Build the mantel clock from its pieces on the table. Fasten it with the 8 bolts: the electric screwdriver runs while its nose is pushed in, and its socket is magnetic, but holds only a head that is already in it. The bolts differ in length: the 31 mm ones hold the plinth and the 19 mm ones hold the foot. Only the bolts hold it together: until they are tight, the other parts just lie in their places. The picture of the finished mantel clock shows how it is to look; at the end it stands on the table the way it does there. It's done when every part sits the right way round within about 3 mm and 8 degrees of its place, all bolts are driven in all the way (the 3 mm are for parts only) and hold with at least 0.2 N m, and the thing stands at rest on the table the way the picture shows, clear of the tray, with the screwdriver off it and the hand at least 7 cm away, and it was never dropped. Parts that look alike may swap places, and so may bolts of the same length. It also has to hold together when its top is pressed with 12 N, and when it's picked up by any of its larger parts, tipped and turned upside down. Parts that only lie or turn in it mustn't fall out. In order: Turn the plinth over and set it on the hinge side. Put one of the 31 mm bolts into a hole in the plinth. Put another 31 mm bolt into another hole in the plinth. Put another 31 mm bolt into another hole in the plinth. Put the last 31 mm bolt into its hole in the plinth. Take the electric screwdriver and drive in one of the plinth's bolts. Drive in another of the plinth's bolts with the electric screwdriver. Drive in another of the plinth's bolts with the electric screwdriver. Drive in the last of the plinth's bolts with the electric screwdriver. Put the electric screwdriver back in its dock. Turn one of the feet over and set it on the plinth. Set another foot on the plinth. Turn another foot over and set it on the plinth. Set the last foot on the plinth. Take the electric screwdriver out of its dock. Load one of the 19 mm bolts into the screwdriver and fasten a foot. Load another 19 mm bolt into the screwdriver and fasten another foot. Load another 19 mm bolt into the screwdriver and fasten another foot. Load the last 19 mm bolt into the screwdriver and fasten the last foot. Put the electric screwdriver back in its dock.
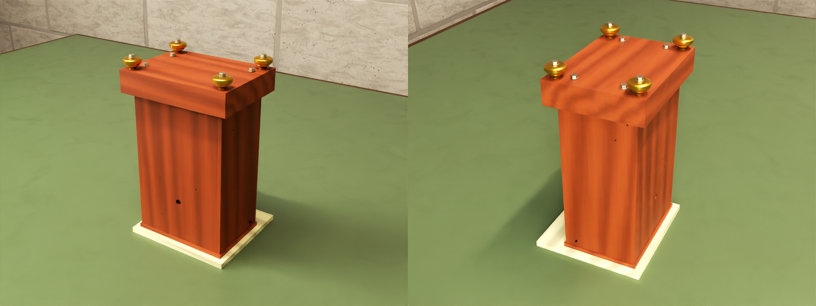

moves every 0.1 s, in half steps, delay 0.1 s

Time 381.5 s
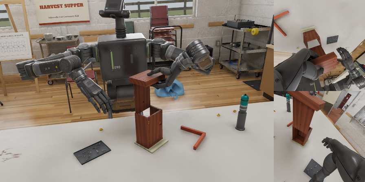C524 R454613465512598514574501433096t514470612i521625610m504620615r487619613l468610598e361580509 L511584466406506532496400506018t515467623i520434625m504433625r488433622l472434610e584588518

Rt502496496m500507495r500508494l501510490
hold
hold
hold
hold
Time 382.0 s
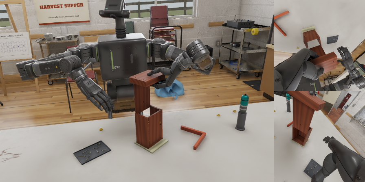C524 R454613465512598514574501433096t516464606i521630607m504630608r487631604l469625584e361580509 L511584466406506532496400506018t515467623i520434625m504433625r488433622l472434610e584588518

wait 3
L501500503
L501510503499500502500r500504499
L501520503497498501500i500516495
L501522503497498501500l501501499
L501524503
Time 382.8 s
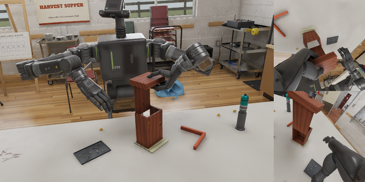C524 R454613465512598514574501433096t516464606i521630607m504630608r487631604l469625584e361580509 L511587466405505531497400507018t516467623i521434625m504434625r487434622l472434610e585589519

R506496501 L501528503498500499500l500501500
R517492502497500501500t500501500i500499500r500499501 L501532503
R534484504t500501501i500499501m500500501 L499536502
R554474505496502500500t500504504i500496504m500496504r500496503l501496504 L502538501
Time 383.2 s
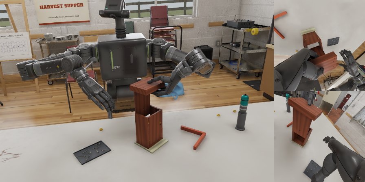C524 R458612465511598513574501433096t516464606i521629607m504630608r487630605l469625584e364580506 L511595466405506531497400508018t516467623i521434625m504434625r487434622l472434610e586594521

R572460503493502501500t500504504i500496504m500495504r500495504l502496505e553476453 L501538503
R588450504490502502500t500507506i500492506m500492506r500492507l502493507 L501538503e506516510
R594444505487502503500t500510507r500490508l502492508 L501540503
R594446505487502504500t500509507i500492506m500492506r500489508l501491509 L501536503499500502500
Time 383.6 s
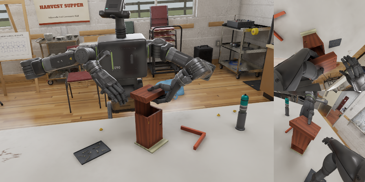C524 R473604465510599508573498432096t515470612i521623613m504624614r488624611l471619590e373576498 L511603466405506531497400508018t516467623i521434625m504434625r487434622l472434610e587597522

R591448506487502503500t500507505i500491507m500495504r500495504l500497503 L499532502
R592450504487504503500t500505503i500496503m500495504r500496503l500496503 L499524502
R592456504487504503500t500504502i500495503m500495503e592456473
R589468505488502501500t500501500i500497501m500498500 L498500504
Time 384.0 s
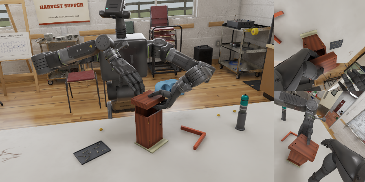C524 R493593465508600498572493430096t515479619i521615619m504617619r488615617l472610598e392568489 L512610466405505531497400508018t516467623i521434625m504434625r487434622l472435610e587600524

R573490506491500500500t500506501i500491504m500495501
R549516505496500500500t500517504i500487504m500492502
R521528502t500518505i500488504m500492503
R504532502498500499500t500512503i500494502 L497496501t501476490
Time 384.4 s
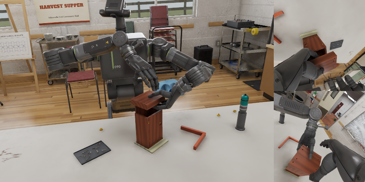C524 R507593466507600494571491430096t515491622i521604623m504610621r488614618l473608600e407563486 L512610466405505531498400508018t516467623i521434625m504434625r487434622l472435610e587600524

R498524504t500486497i500511497m500505500r500499500l499502498
R498510504t500483496
R498504504
Rt500495498
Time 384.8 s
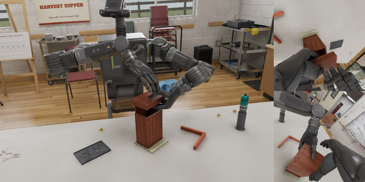C524 R508598466507600493571490431096t515483621i521611621m504612622r488613618l473607600e408566485 L512610466405505531497400508018t516467623i521434625m504434625r487434622l472435610e587600524

Rr500501500l500502498
hold
Rl499504497
hold
hold
Rl499502498
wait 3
Rl500502498
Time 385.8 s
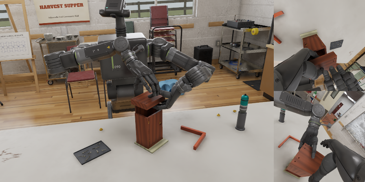C524 R508598466507600493571490431096t515481619i521613621m504613622r488614618l473607601e408567485 L512610466405505531497400508018t516467623i521434625m504434625r487434622l472435610e587600524

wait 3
Rl499503498
hold
hold
Rl499503498 Lt500476490
Rl499503498
Rl499503498
Rl499503498
hold
hold
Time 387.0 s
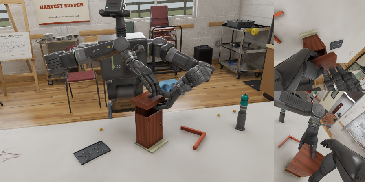C524 R508598466507600493571490431096t515481619i521613621m504613622r488614618l472610598e408567485 L512610466405505531497400508018t516467623i521434625m504434625r487434622l472435610e587600524

hold
R497500501
R497506501
R496516503
R495526504e494510499
R496532503
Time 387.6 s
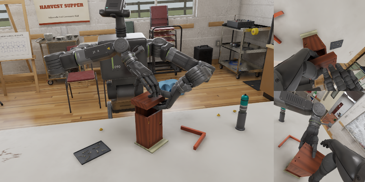C524 R507600466507600493571490431096t515481619i521613621m504613622r488614618l472611598e408568485 L512610466405505531497400508018t516467623i521434625m504434625r487434622l472435610e587600524

R496534503
R498532504
R498528504
R497516501
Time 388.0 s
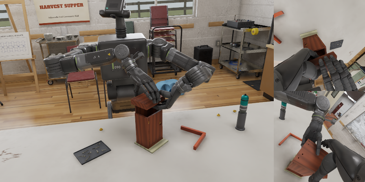C524 R507609466507600493571490431096t515481619i521613621m504613622r488614618l472611598e407572485 L512610466405505531497400508018t516467623i521434625m504434625r487434622l472435610e587600524

R497506501
hold
hold
Rt500503502i500496502m500498502r500497502l500494504
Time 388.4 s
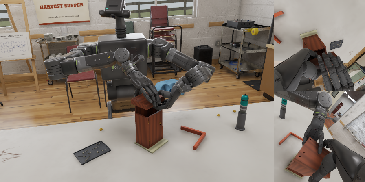C524 R507610466507600493571490431096t515481619i521613621m504613622r488614618l472611598e406573485 L512610466405505531497400508018t516467623i521434625m504434625r487434622l472435610e587600524

Rt500506503i500494503m500495503r500494503
Rt500505503i500497502m500499500r500494503
Rt500508502i500496501m500497500l500499501
Rt500515504i500492503m500495501r500494501l500496502
